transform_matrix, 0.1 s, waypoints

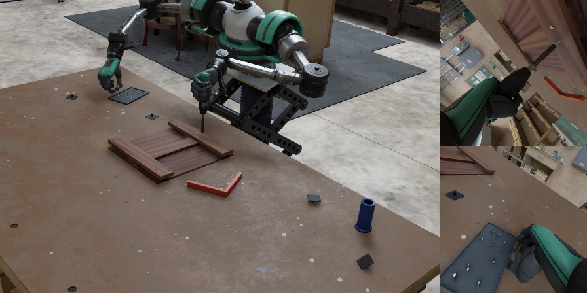R 552 -231 773, -9 21 -97, 94 35 -1, 0, tips 18 36 106, 18 57 108, 7 43 74, -10 40 66, -21 39 60. L 562 356 949, 40 91 -13, -87 42 26, 0, tips 37 -65 102, 19 -35 73, 5 -33 72, -9 -28 69, -21 -28 68. Base. Camera 1719 1680 1714, -60 -65 -47, -75 65 5
right matrix: -0.339 0.936 -0.089 0.552 0.913 0.351 0.210 -0.231 0.228 -0.010 -0.974 0.773; gripper: 0.000; thumb: 0.018 0.036 0.106; index: 0.018 0.057 0.108; middle: 0.007 0.043 0.074; ring: -0.010 0.040 0.066; little: -0.021 0.039 0.060
left matrix: -0.286 -0.872 0.397 0.562 -0.010 0.417 0.909 0.356 -0.958 0.256 -0.128 0.949; gripper: 0.000; thumb: 0.037 -0.065 0.102; index: 0.019 -0.035 0.073; middle: 0.005 -0.033 0.072; ring: -0.009 -0.028 0.069; little: -0.021 -0.028 0.068
base: 0.000 0.000 0.000

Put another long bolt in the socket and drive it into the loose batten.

right matrix: -0.333 0.939 -0.092 0.552 0.915 0.345 0.211 -0.231 0.230 -0.014 -0.973 0.774; gripper: 0.001; thumb: 0.018 0.037 0.106; index: 0.019 0.057 0.107; middle: 0.006 0.044 0.073; little: -0.022 0.040 0.059
left matrix: -0.286 -0.872 0.398 0.562 -0.020 0.421 0.907 0.357 -0.958 0.252 -0.138 0.950; thumb: 0.034 -0.072 0.097; index: 0.021 -0.043 0.053; middle: 0.005 -0.041 0.054; ring: -0.011 -0.041 0.049; little: -0.022 -0.038 0.046
base: 0.000 -0.001 0.000
